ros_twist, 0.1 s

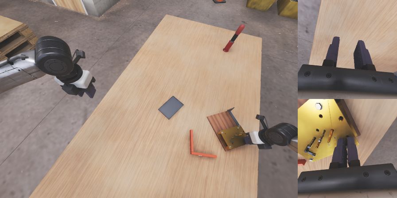R 336 -524 57, 0 0 -100, -1 -100 0, 6. L 451 250 319, 0 1 -100, -12 -99 -1, 32. Base. Head 2 62. Camera 224 2 704, 47 2 -88, 3 -100 0

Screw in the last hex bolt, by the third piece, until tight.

right_twist: {linear: {x: 0.000, y: 0.000, z: 0.000}, angular: {x: 0.00, y: 0.00, z: -2.01}}
right_gripper: {position: 0.004}
left_twist: {linear: {x: 0.000, y: 0.000, z: 0.000}, angular: {x: 0.00, y: 0.00, z: 0.00}}
left_gripper: {position: 0.032}
cmd_vel: {linear: {x: 0.000, y: 0.000}, angular: {z: 0.00}}
head: {pan: 0.00, tilt: 0.00}
